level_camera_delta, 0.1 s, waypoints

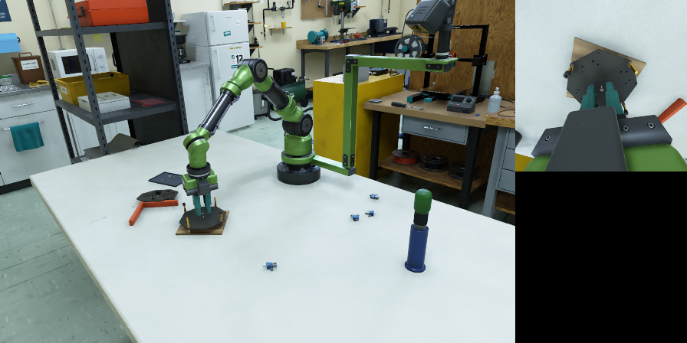R -203 534 1010, -5 99 11, -91 0 -42, 20. Camera 590, -2 38 92, 100 6 0

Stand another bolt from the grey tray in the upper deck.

R500500500479500490500
